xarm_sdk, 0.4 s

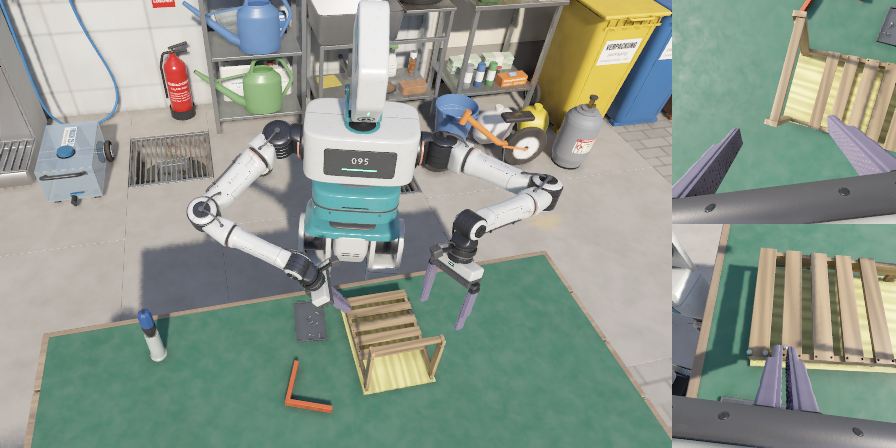R 354 -11 81, -11 56 -82, 98 18 -1, 6. L 489 234 280, 29 -12 -95, -77 -62 -16, 116. Base. Camera 1306 -53 1395, -71 0 -71, -5 100 4
right.set_servo_cartesian([353.8, -11.0, 80.9, -179.6, -34.5, 100.2])
right.set_gripper_position(40)
left.set_servo_cartesian([488.8, 234.4, 280.3, -170.5, -15.7, -54.0])
left.set_gripper_position(769)
base.move(0.0, 0.0, 0.0)

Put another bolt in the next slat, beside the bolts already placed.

right.set_servo_cartesian([355.1, -14.0, 78.7, -179.9, -34.5, 100.4])
right.set_gripper_position(1)
left.set_servo_cartesian([488.8, 234.4, 280.2, -170.5, -15.7, -54.0])
base.move(-0.1, 0.0, 0.0)
